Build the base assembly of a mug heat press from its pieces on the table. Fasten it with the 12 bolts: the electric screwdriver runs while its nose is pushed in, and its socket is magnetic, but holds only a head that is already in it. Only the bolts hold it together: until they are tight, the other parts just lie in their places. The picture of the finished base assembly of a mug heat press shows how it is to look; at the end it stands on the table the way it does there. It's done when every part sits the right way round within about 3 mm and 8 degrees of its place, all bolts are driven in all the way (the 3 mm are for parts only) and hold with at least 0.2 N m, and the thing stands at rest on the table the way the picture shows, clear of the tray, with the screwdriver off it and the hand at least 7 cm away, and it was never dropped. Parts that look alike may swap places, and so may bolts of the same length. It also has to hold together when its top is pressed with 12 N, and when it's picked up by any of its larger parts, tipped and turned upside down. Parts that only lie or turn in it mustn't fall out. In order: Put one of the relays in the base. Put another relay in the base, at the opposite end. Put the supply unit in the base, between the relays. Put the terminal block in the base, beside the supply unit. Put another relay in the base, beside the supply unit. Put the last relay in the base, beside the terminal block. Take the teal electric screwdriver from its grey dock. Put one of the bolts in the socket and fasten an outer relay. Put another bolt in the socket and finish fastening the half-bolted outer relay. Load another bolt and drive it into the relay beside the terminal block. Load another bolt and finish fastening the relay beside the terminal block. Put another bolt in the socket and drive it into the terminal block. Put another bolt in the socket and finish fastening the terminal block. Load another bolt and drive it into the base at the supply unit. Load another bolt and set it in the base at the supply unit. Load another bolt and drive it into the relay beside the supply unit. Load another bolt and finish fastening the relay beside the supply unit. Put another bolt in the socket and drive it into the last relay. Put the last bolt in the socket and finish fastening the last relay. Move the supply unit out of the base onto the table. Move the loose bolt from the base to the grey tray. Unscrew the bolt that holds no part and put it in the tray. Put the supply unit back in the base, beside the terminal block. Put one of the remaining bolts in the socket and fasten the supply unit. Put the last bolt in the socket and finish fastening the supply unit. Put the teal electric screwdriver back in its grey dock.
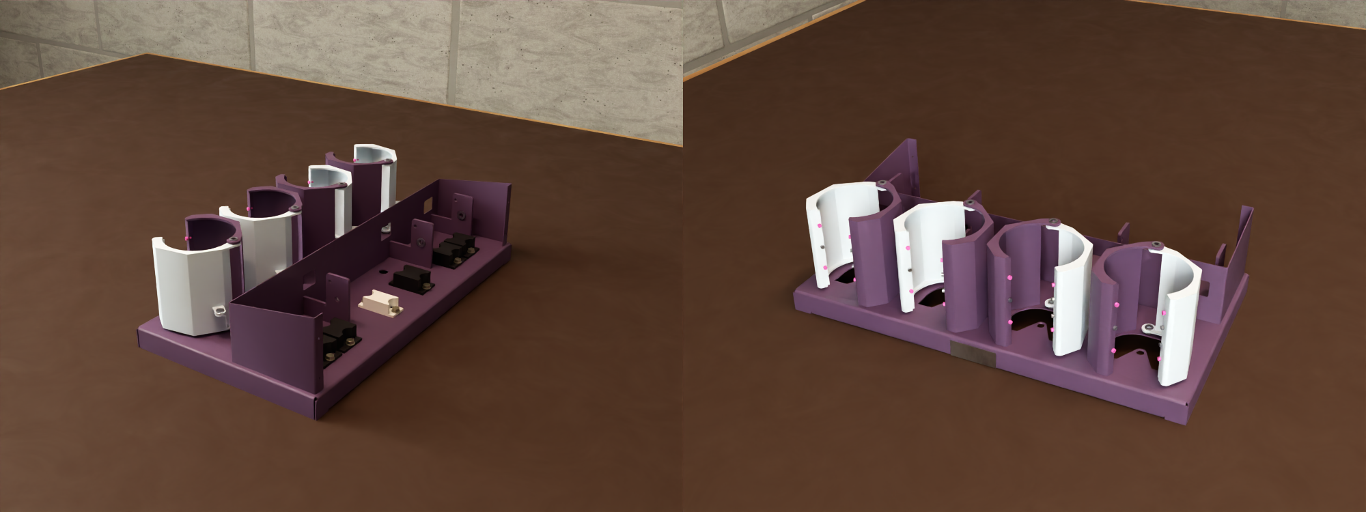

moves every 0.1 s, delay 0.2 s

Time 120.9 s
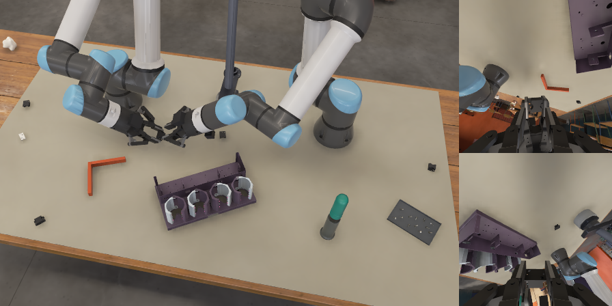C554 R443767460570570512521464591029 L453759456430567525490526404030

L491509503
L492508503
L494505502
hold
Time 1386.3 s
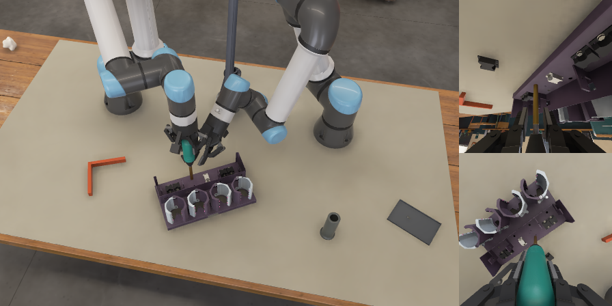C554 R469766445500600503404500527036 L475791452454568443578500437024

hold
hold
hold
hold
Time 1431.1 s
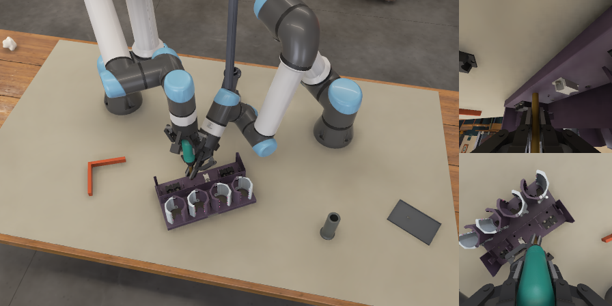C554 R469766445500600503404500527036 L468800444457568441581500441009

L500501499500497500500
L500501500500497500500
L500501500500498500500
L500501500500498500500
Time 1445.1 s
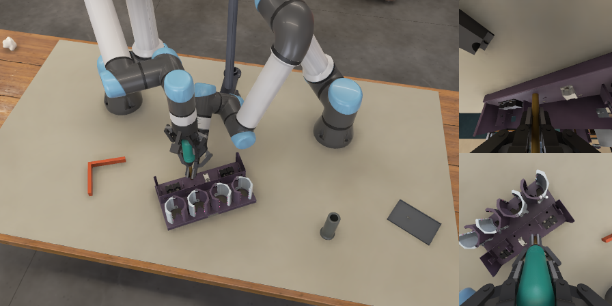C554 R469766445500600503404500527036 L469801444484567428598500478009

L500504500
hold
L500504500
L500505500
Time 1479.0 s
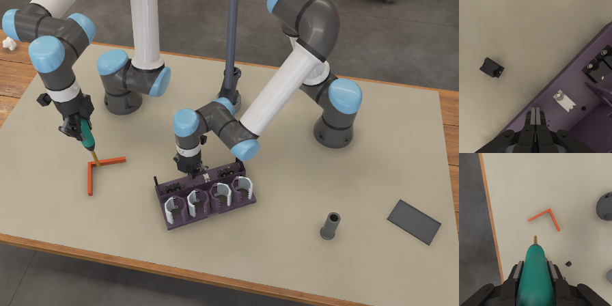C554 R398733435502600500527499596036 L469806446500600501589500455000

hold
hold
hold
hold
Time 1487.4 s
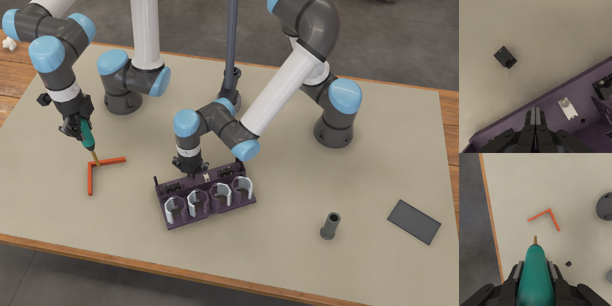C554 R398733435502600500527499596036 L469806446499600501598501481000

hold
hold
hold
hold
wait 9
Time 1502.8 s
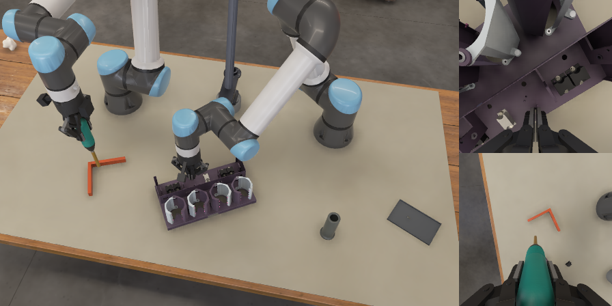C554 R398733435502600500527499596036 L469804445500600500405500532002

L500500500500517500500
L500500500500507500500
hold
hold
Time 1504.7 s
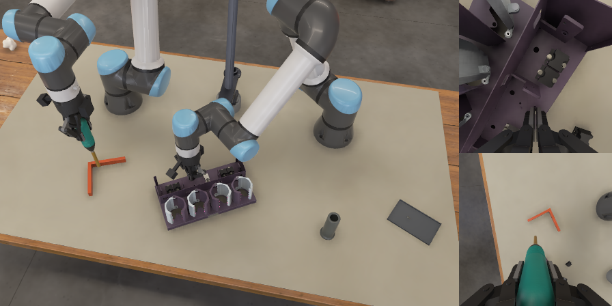C554 R398733435502600500527499596036 L469805445500600499423500564002

L501503500500500500497
hold
hold
L500503500
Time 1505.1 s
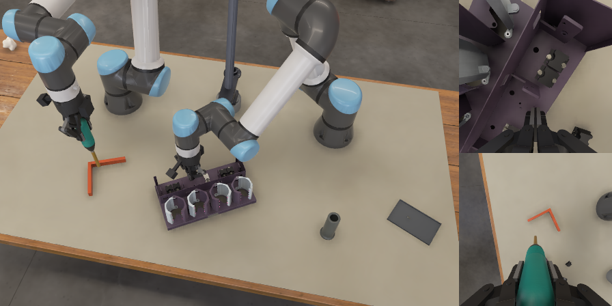C554 R398733435502600500527499596036 L469805445500600499423500564000

hold
hold
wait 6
L500503500500498500500
L500503500500491500500
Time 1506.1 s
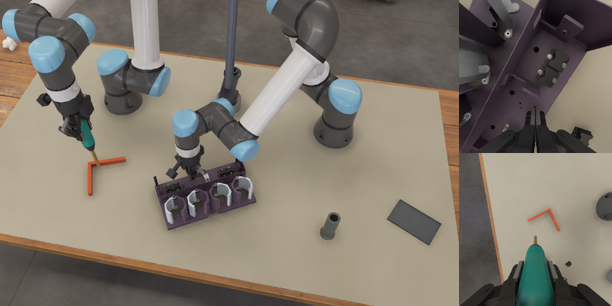C554 R398733435502600500527499596036 L469806445500600499423500564000

L500503500500485500500
L500503500500482500500
L501503500500481500500
L501503500500481500500
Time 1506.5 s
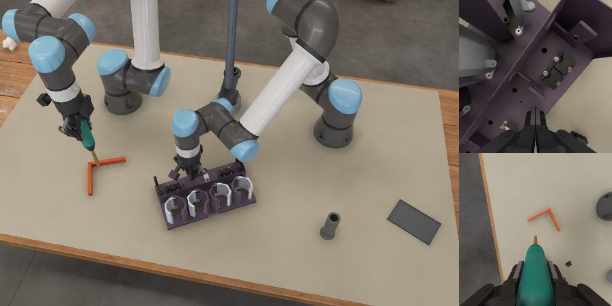C554 R398733435502600500527499596036 L469805445500600499414500551000

L500503500500481500500
L500503500500482500500
L500503500500482500500
L500503501500481500500
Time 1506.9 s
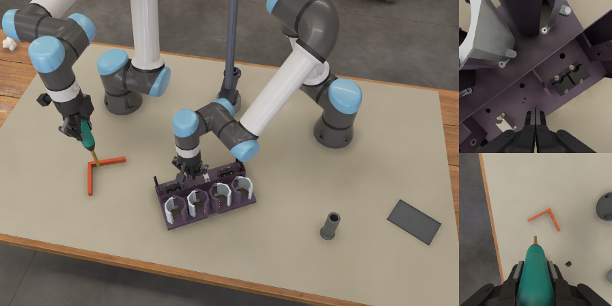C554 R398733435502600500527499596036 L469805445500600499403500525000

L500503501500481500506
L500503501500481500497
L501503500500481500504
L501504500500482500500
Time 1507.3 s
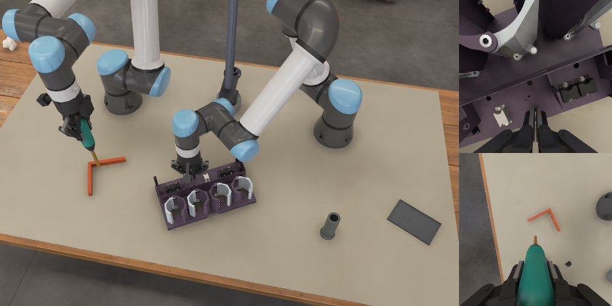C554 R398733435502600500527499596036 L469805445500600499400500498002

L500500500500506500500
hold
L500500500500506500500
hold
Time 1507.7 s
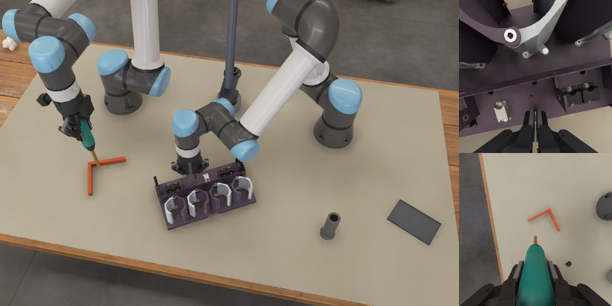C554 R398733435502600500527499596036 L469805445499600499400499492002

hold
hold
hold
hold
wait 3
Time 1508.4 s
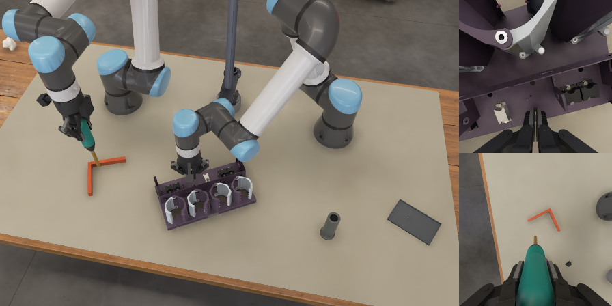C554 R398733435502600500527499596036 L469805445500600499400499493002

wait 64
L500500500500500500495
L500498500
L500497500501502500500
L500498500501508500500
L500500500500514499500
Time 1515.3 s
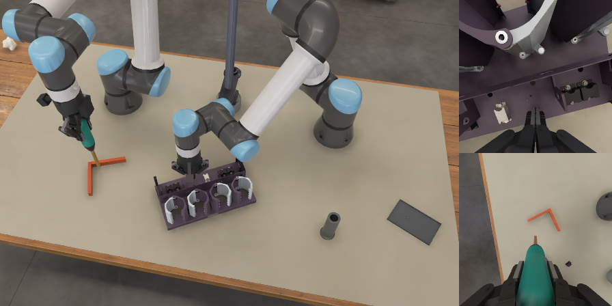C554 R398733435502600500527499596036 L469805445500600499400499493000

L500500500500521500500
L500500500500528500500
L500500500500535500500
L500501500500536500500
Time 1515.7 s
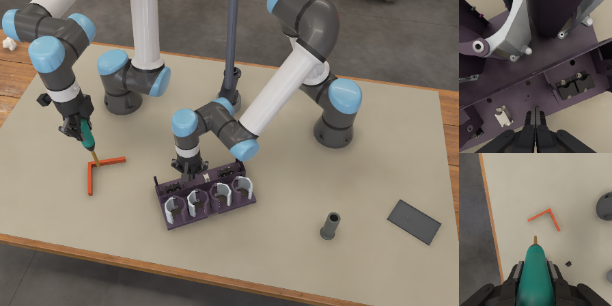C554 R398733435502600500527499596036 L469805445500600500401500513000

L500501500500528500500
L500501500500518500500
L500501500500509500500
L500502500
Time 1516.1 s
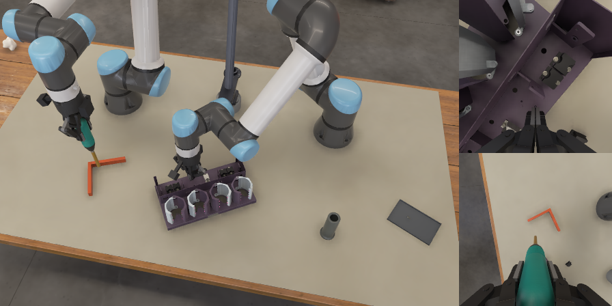C554 R398733435502600500527499596036 L469805445500600500419500558000

L500503500
hold
L500503501
L500504501500498500500
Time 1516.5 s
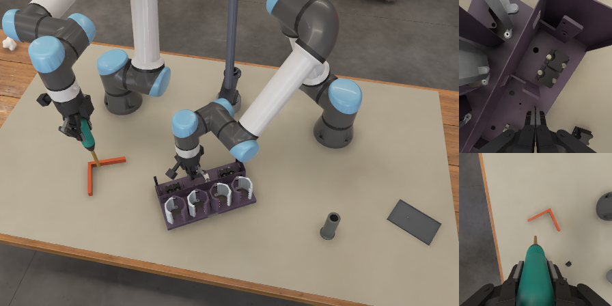C554 R398733435502600500527499596036 L469805445500600500423500564000

L500504501500492500500
L500504501500485500500
L500505501500473500500
L501505501500463500500
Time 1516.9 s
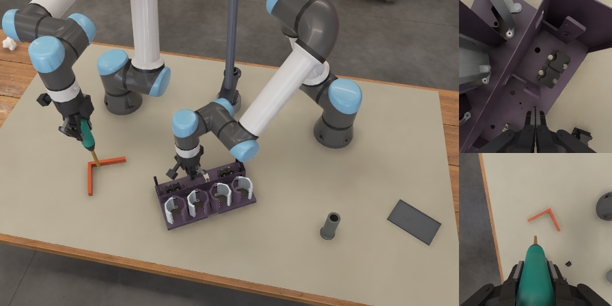C554 R398733435502600500527499596036 L469805445500600499420500561000

L501504501500455500500
L501504501500451500500
L500505500501450500500
L500505500501449500500
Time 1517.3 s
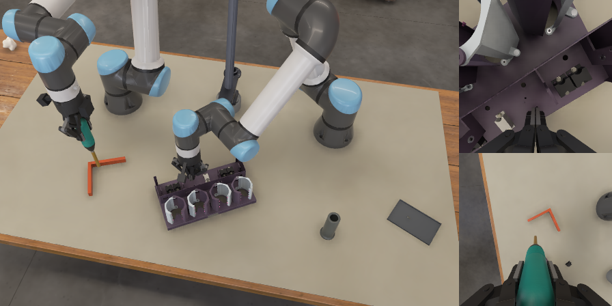C554 R398733435502600500527499596036 L469805445500600499401500514000

L500504500500449500500
L500504500500449500500
L500504500500449500500
L500504500500449500500
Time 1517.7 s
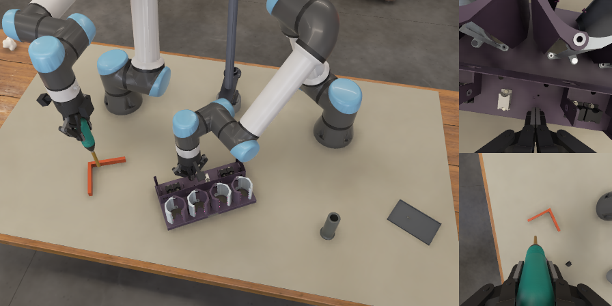C554 R398733435502600500527499596036 L469806445499600500418499442000

L500504500500449500500
L500504500500449500500
L500504500500450500500
L500504500500450500500
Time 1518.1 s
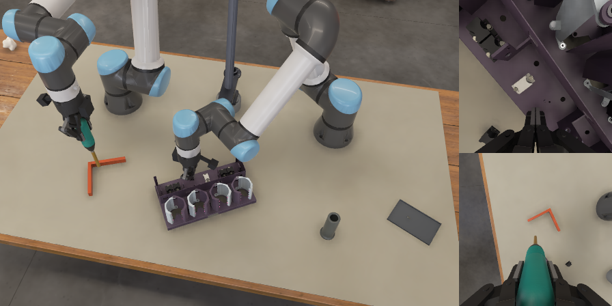C554 R398733435502600500527499596036 L469806445500600500480500402000

L500504500500449500500
L500504500500449500500
L500504500500449500500
L500504500500448500500
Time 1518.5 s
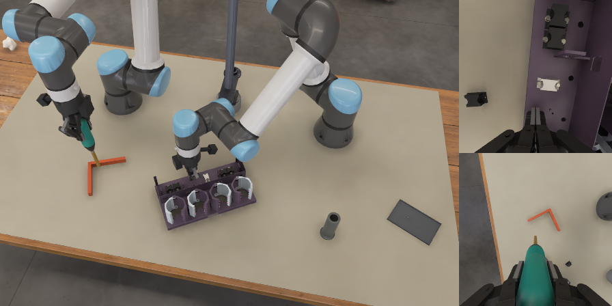C554 R398733435502600500527499596036 L469805445500600499553500415000

L500504500500449500500
L500504500500449500500
L500504500500450501500
L500504499500450501500
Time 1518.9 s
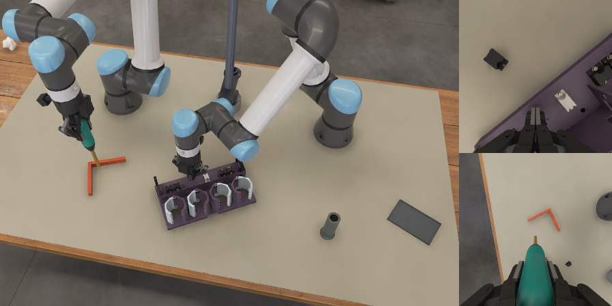C554 R398733435502600500527499596036 L469805445500600500597500475000

L500504499500449500500
L500504499500449500500
L500504499500449500500
L500504500500449500500
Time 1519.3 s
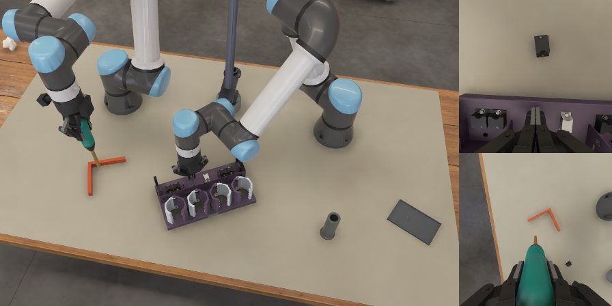C554 R398733435502600500527499596036 L469805445499600500588501547000

L501504500500449500500
L501504500500450500500
L501504500500453500500
L500504500500459499500
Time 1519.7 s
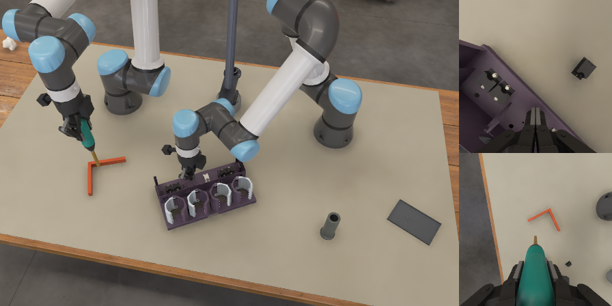C554 R398733435502600500527499596036 L469805445499600500531501595000

L500504500500470499500
L500504500500481500500
L500504500500491500500
hold
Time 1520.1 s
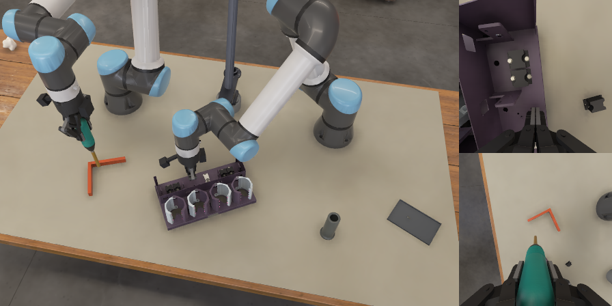C554 R398733435502600500527499596036 L469805445500600500473500596000

L500504500500499500500
hold
hold
hold
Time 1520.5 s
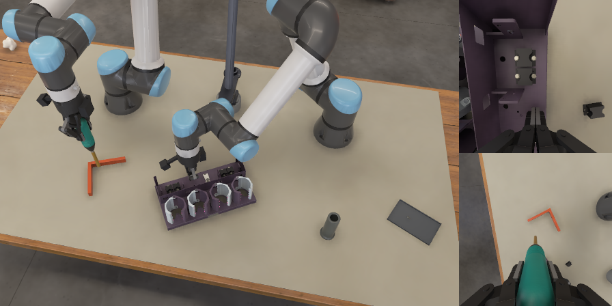C554 R398733435502600500527499596036 L469805445500600500466500594000

hold
L501502500500500500500
L501500500500501500500
L500499500
L500498500
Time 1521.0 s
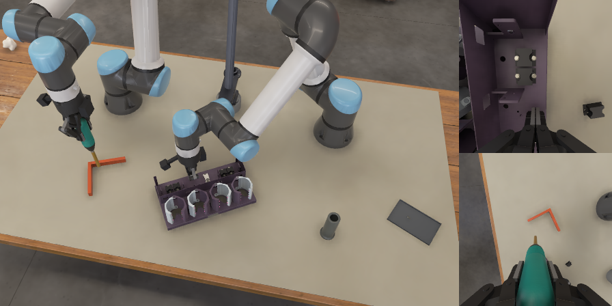C554 R398733435502600500527499596036 L469805445500600500466500594000

L500497500
L500500500
hold
hold
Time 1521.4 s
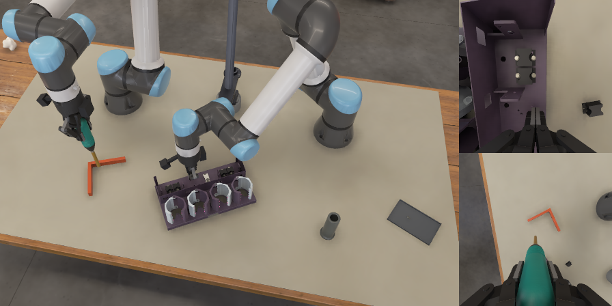C554 R398733435502600500527499596036 L469805445500600500467500594000

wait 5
L500499500
L500498500500501500500
L500498500500506500500
L500499500500513500500
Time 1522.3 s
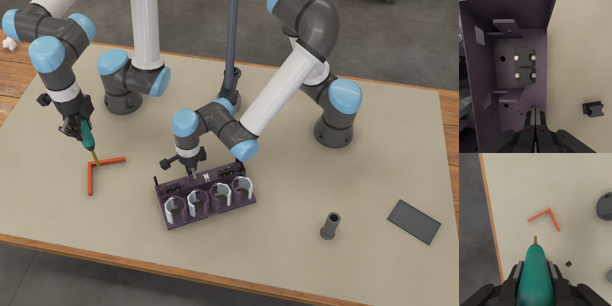C554 R398733435502600500527499596036 L469805445500600500467500594000

L500500500500524500500
L500500500500535500500
L500500500500543500500
L500500500500548500500
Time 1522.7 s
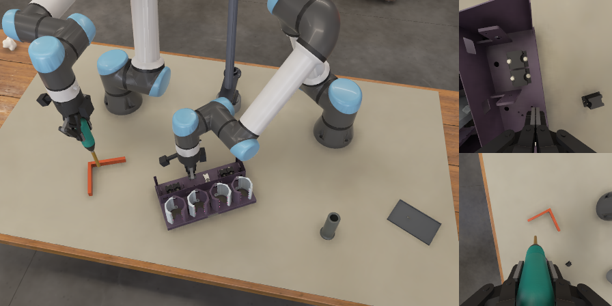C554 R398733435502600500527499596036 L469804445500600500487500599000

L500500500500550500500
L500500500500549500500
L501500500500549500500
L501500500500550500500
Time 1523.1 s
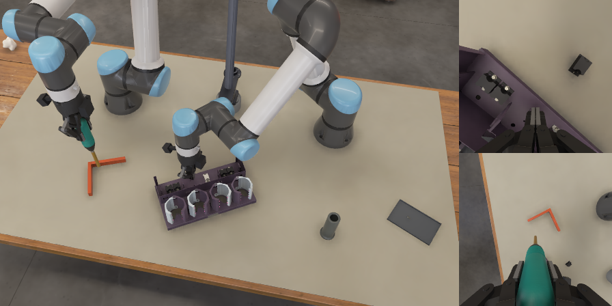C554 R398733435502600500527499596036 L469804445500600500554501584000

L500500500500550500500
L499501500500549500500
L500501500500550500500
L500500499500550499500
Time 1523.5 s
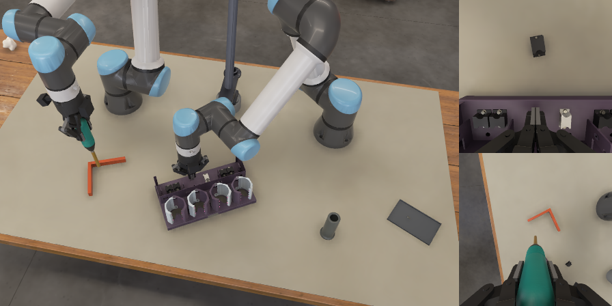C554 R398733435502600500527499596036 L469804445499600500597501525000

L500500499500550500500
L500500500500550500500
L500500500500550500500
L500500500500549500500
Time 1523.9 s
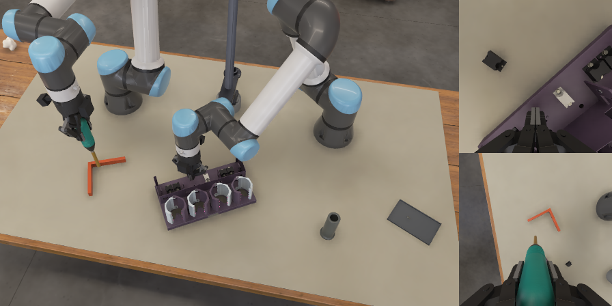C554 R398733435502600500527499596036 L469805445500600500588500452000

L500500500500549500500
L500500500500549500500
L500500500500550500500
L500500500500550500500
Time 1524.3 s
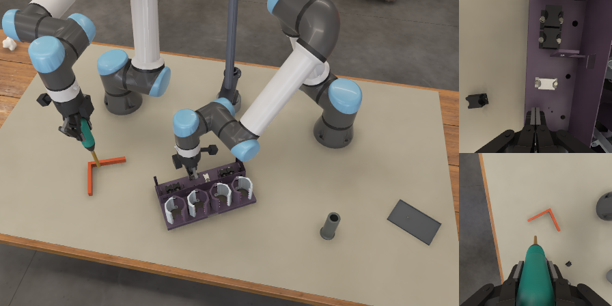C554 R398733435502600500527499596036 L469805445500600500531500405000

L500500501500549500500
L500500501500549500500
L500500500500550500500
L500500500500550500500
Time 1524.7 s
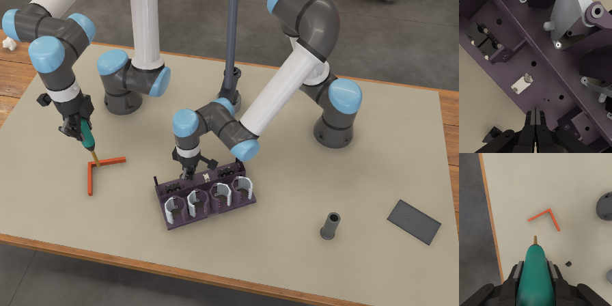C554 R398733435502600500527499596036 L469805445500600500458500409000

L500500500500550500500
L500500500500550500500
L500500500500549500500
L500500500500549501500
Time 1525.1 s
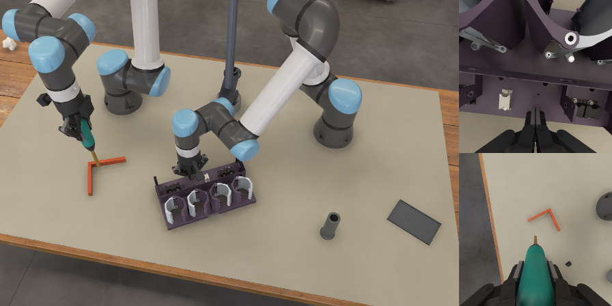C554 R398733435502600500527499596036 L469805445500600500407500463000

L500500500500546501500
L500500500500542500500
L500500500500531500500
L500500500500520500500
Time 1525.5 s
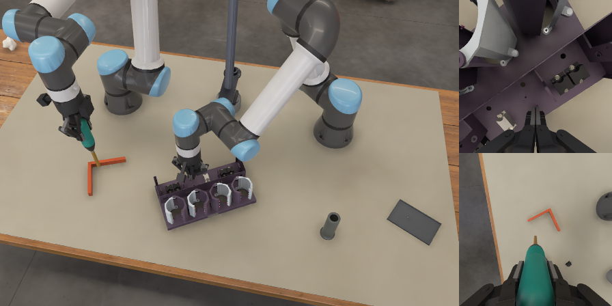C554 R398733435502600500527499596036 L469805445499600500406499534000

L500501500500510500500
L500502500
L500503500
L500503500
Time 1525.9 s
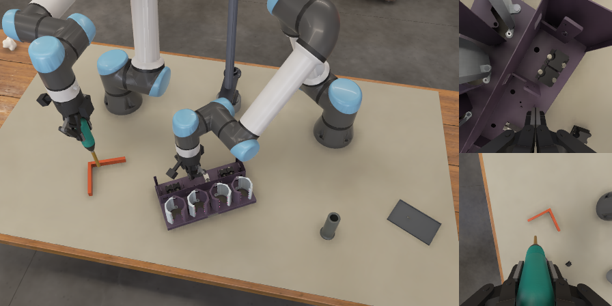C554 R398733435502600500527499596036 L469805445500600500423500564000

L500503500
L500504500
L500504500500494500500
L500504500500487500500
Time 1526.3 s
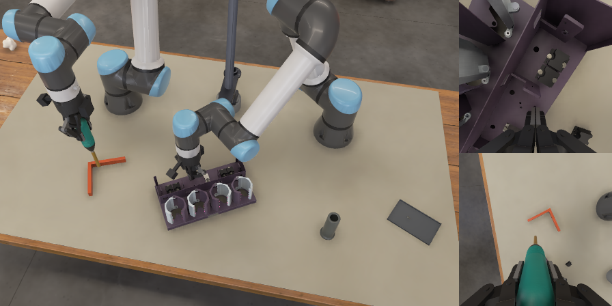C554 R398733435502600500527499596036 L469805445500600500423500564000

L500504500500476500500
L500504500500465500500
L500504500500456500500
L500504500500451500500
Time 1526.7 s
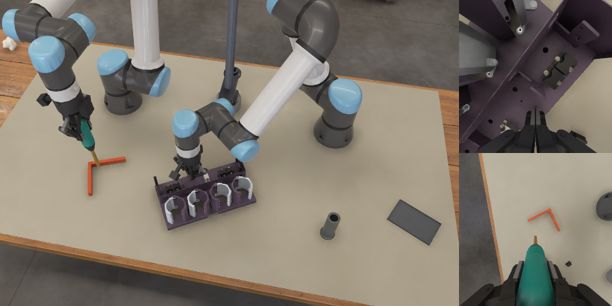C554 R398733435502600500527499596036 L469805445500600500412500547000

L500504499500449500500
L500504499500450500500
L500504499500449500500
L501504499500449499500
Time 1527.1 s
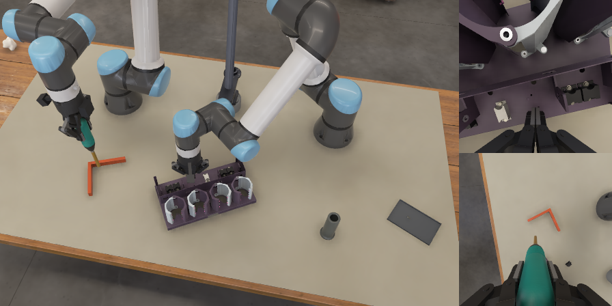C554 R398733435502600500527499596036 L469805445499600500402499480000

L501504499500449499500
L501504500499449499500
L501504500499449500500
L501504500500450500500
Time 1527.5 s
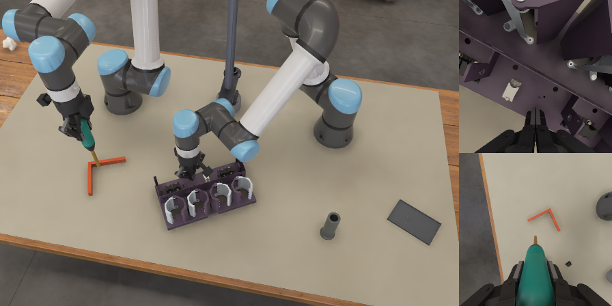C554 R398733435502600500527499596036 L469805445499600500442500419000

L501504500501449500500
L501504500500449499500
L501504500500449499500
L501504500500449500500
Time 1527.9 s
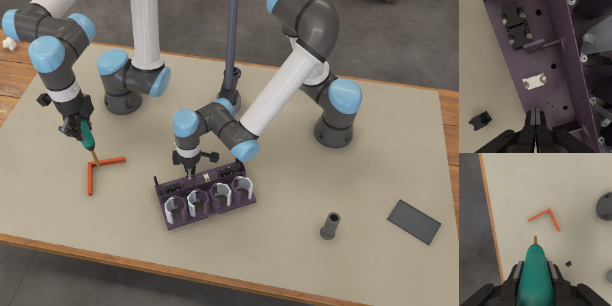C554 R398733435502600500527499596036 L469805445499600500513500401000

L501504500500449500500
L501504500500449500500
L501504500500449500500
L501504500500450500500
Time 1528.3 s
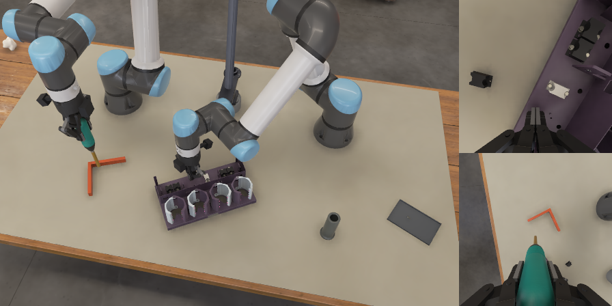C554 R398733435502600500527499596036 L469805445500600499578500437000

L501504500501449500500
L501504500501449500500
L500504500500449500500
L500504500500449499500
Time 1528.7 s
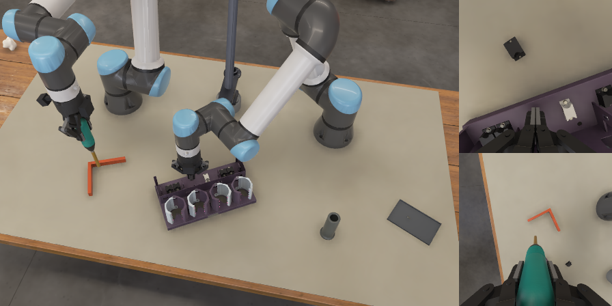C554 R398733435502600500527499596036 L469805445499600500600501508000

L501504500500449500500
L501504500500449500500
L501504500500450500500
L500504500500449500500
